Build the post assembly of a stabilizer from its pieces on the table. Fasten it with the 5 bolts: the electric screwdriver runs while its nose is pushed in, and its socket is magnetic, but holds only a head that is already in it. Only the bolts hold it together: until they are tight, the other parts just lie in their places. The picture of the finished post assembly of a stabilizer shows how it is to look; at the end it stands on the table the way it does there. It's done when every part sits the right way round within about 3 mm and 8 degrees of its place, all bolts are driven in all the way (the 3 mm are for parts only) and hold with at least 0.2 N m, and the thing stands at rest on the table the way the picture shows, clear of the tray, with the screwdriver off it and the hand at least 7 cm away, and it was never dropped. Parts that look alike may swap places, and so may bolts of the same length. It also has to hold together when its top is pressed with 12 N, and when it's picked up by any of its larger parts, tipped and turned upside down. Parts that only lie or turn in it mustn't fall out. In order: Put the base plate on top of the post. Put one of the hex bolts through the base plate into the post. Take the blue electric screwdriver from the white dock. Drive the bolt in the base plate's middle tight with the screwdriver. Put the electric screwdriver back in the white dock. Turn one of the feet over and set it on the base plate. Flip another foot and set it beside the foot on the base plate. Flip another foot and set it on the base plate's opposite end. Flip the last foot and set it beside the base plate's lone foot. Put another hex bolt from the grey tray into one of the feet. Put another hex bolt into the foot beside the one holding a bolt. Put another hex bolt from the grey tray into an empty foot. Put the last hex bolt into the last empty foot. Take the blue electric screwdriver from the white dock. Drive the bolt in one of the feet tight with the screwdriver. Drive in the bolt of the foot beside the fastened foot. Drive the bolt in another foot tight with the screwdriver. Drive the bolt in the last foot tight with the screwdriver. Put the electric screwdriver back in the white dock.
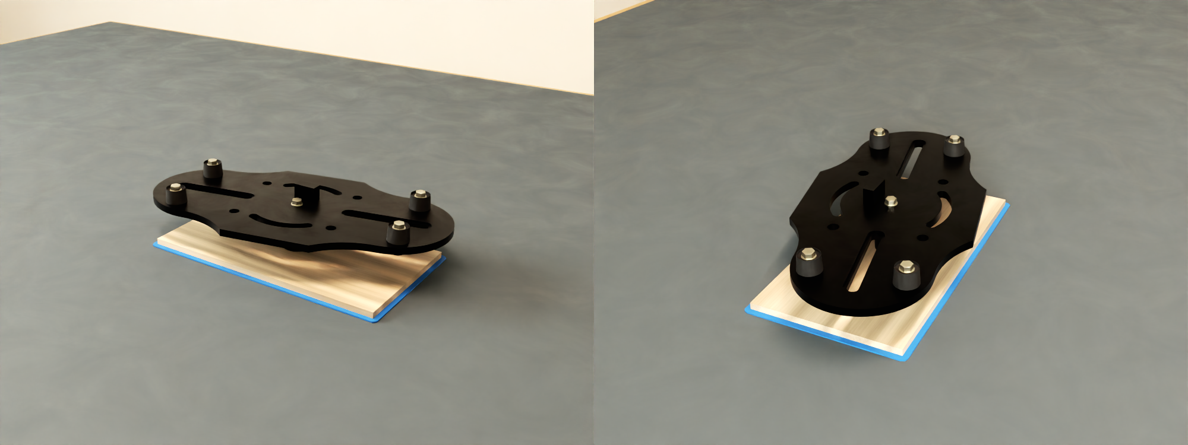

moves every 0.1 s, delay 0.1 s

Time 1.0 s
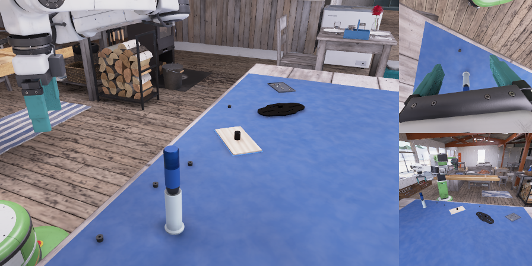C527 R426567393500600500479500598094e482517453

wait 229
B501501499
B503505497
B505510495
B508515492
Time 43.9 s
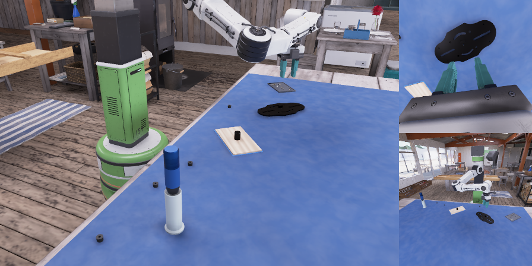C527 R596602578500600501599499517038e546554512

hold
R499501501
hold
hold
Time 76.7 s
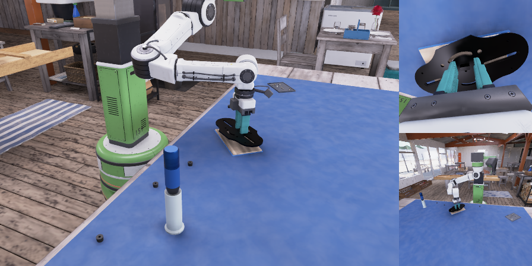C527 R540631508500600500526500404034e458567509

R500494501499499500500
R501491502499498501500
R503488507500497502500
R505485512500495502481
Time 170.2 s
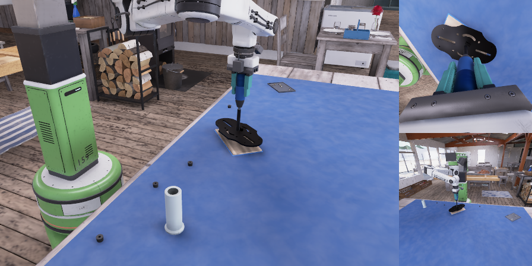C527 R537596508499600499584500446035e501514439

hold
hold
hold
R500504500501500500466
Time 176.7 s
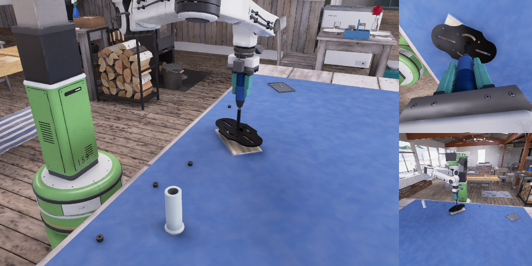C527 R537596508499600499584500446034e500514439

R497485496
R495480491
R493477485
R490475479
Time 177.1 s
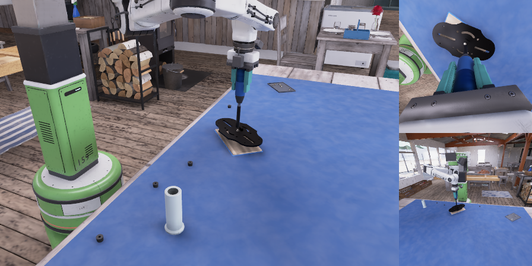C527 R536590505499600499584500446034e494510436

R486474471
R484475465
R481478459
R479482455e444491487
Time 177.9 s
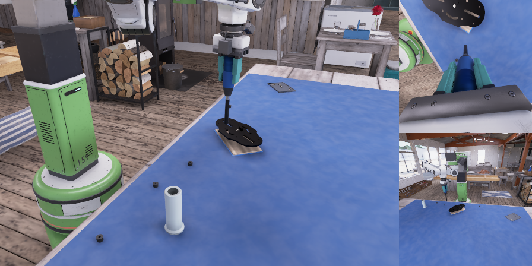C527 R521573473499600500584501446034e451504427

R478493451
R478495451
R478495452
R478495453
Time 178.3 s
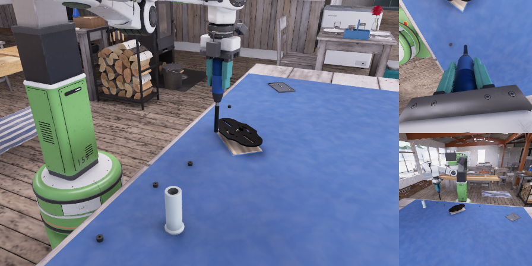C527 R513571455499600500584501446034e436506427

R478495453
R478495453
R478496453
R477497452
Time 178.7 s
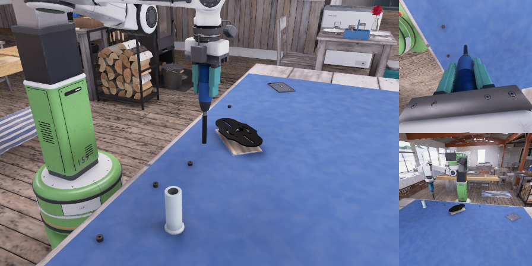C527 R503569432499600500584501446034e420509430

R477499451
R479501450
R481502454
R482502460
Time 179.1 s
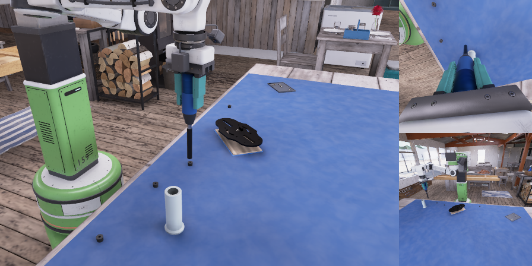C527 R495570414499600500584501446034e415512432

R484503467
R487504473
R491503481
R495502488
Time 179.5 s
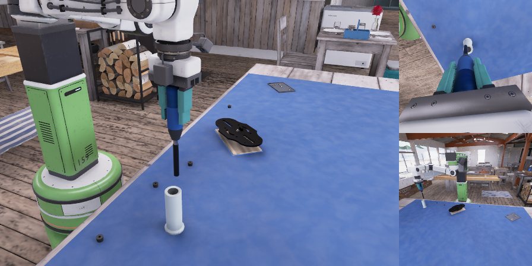C527 R488571400499600500584501446034e413515432

R498501494
hold
hold
hold
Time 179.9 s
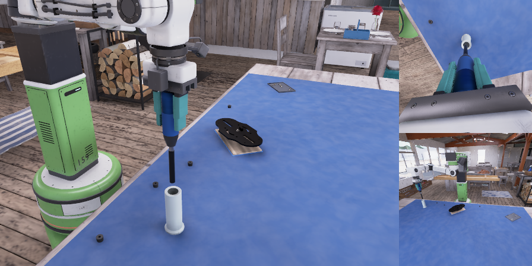C527 R487572396499600500584501446034e413515432

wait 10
R500501500
R499506500
R499513500
R500520499
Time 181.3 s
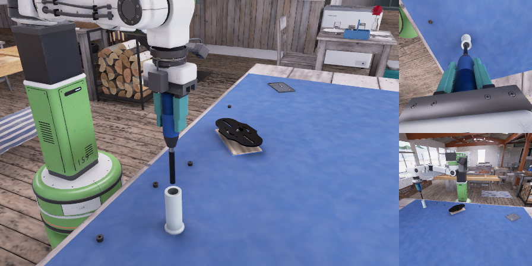C527 R486574396499600500584501446034e412517432

R501527498
R501533499
R500536500499500500500
R500536501
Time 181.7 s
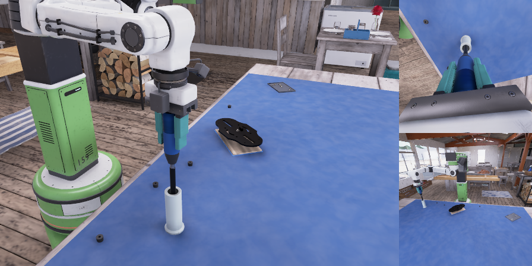C527 R487585396499600500584501446034e413522431

R499533501
R499528500
R500521500
R500514500
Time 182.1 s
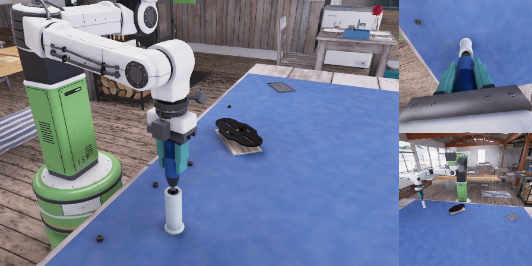C527 R487599396499600499584500446034e412530430

R500509500
R500505499
R500503500
hold
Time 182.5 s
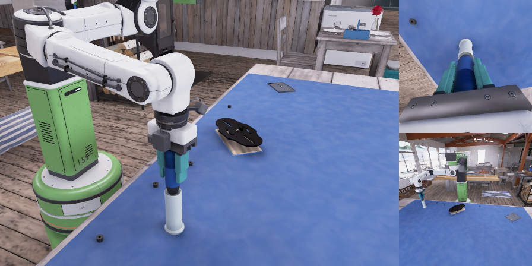C527 R486604396499600499584500446034e413532430

hold
hold
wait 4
R501501500501500499528
hold
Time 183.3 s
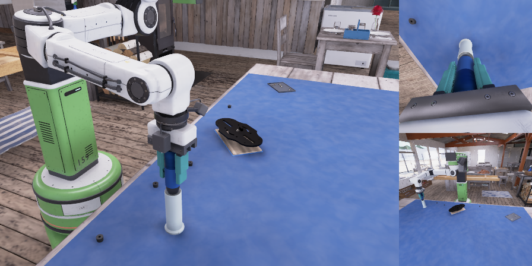C527 R486605396499600499584500446034e413533430

hold
hold
R500500500500500500500
hold
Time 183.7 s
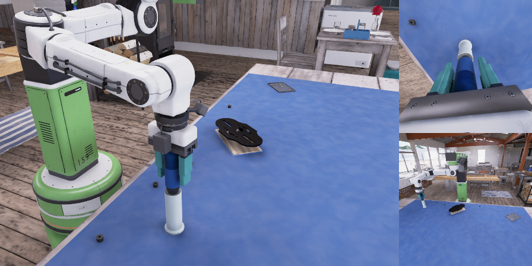C527 R487605396500600500584500446055e413533430

hold
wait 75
R499499501
R499496501
R500490501
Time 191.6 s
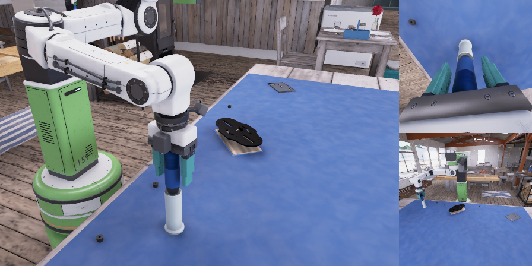C527 R487605396499600499584500446062e413533430

R500483500500501500500
R500475499499502500500
R500467499499504500500
R500460500499506501500
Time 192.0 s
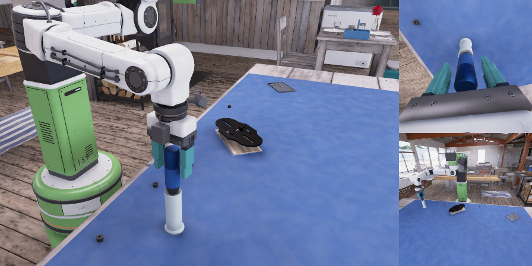C527 R487598396499600499584500445062e412529430

R499454498499509502500
R497449498498511502476
R494446498498513502500
R489447498498514502500
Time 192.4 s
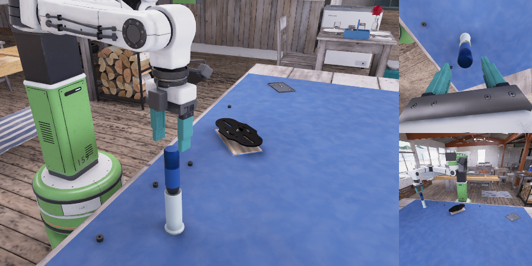C527 R486577395497600496575500434062e413514432

R484452494498515502500
R479461492498515503500
R473473491498515503500
R469487491498515503500
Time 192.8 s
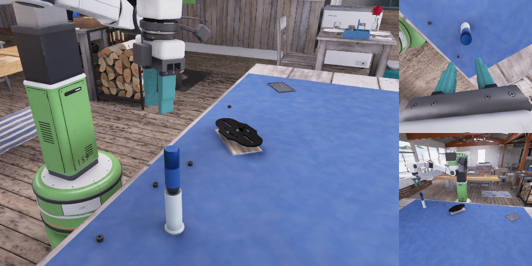C527 R480560393493600495561500421038e411505435

R466501490499516503500
R466515490499516503500
R467530491499515503500
R470540492498515503500
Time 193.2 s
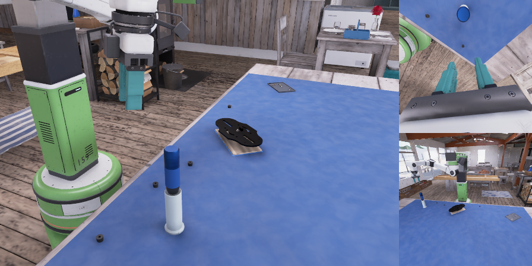C527 R466559389488599495541501409038e406503439

R474546493499515504500
R478549495499515504500
R481551496499515503500
R485552497499515503500
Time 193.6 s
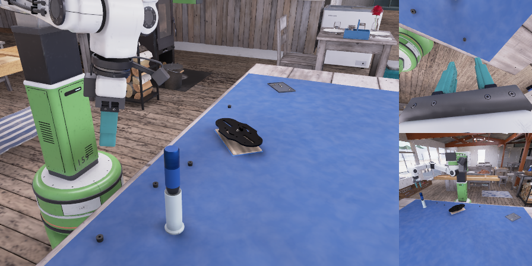C527 R455578386482598497520501402038e402511439

R487552497499516503500
R490553497500515504500
R491553497500515503500
R494553498500515503500
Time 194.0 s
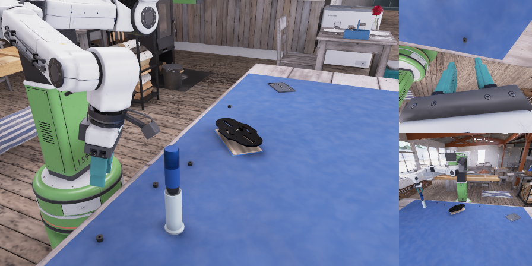C527 R449600385477597501498501400038e402522436

R495550500500514503500
R497546500500511503500
R496542499500509502500
R497537499500508501500
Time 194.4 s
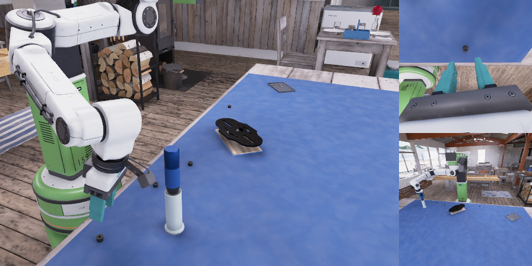C527 R447621384473596507478501402038e407535433

R498531500500506501500
R499525500500503501500
R500519500
R499513501
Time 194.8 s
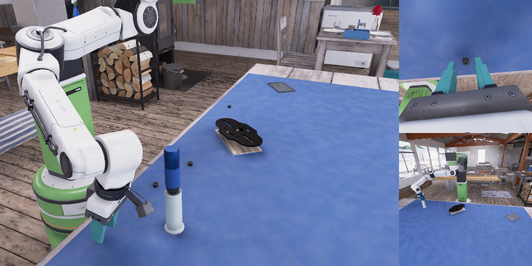C527 R446635384472596509470501405038e410544432

R499508501499500500500
R500505501
R500503501
hold
